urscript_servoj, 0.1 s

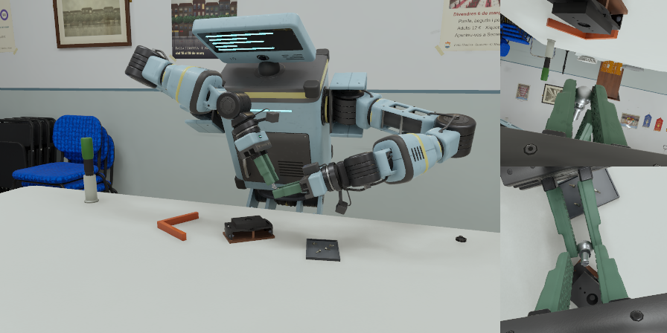R joints 143 11 -112 102 -71 40 -5, 458 102 162, 6 49 -87, 100 -3 5, 24. L joints 101 62 -87 111 147 -39 -82, 461 123 131, 0 -94 -34, 100 0 0, 17. Torso joints 354. Base. Camera 1408 363 397, -93 -31 -20, -32 95 0
servoj([2.4998, 0.1882, -1.9530, 1.7819, -1.2458, 0.6900, -0.0862]) # right
rq_move(199) # right
servoj([1.7601, 1.0811, -1.5186, 1.9402, 2.5626, -0.6873, -1.4240]) # left
rq_move(216) # left
set_torso([0.354])
set_base([0.000, 0.000, 0.0000])

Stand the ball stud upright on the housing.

rq_move(255) # right
rq_move(240) # left
